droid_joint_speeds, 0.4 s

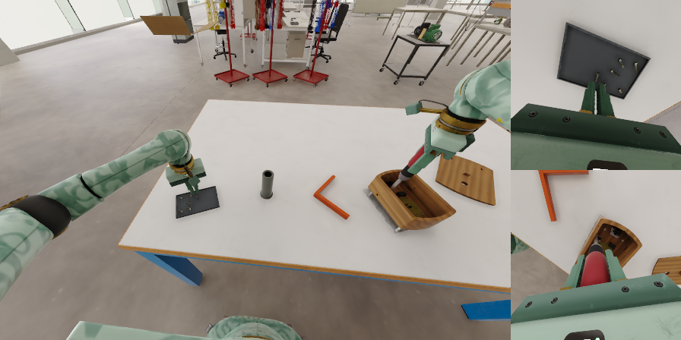R joints 85 57 -61 84 127 -131 12, 544 -402 960, 0 -1 -100, 87 -50 0, 35. L joints 60 43 -57 95 100 -116 111, 513 262 797, 0 0 -100, -50 87 0, 5. Torso joints 265. Base. Head 6 48. Camera 175 8 1299, 67 6 -74, 10 -100 0

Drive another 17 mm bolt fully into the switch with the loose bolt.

[0.00, 0.00, 0.00, 0.00, 0.00, 0.00, 0.00, 0.78, 0.00, 0.00, 0.00, 0.00, 0.00, 0.00, 0.00, 0.93, 0.000, 0.000, 0.000, 0.000, 0.00, 0.00]
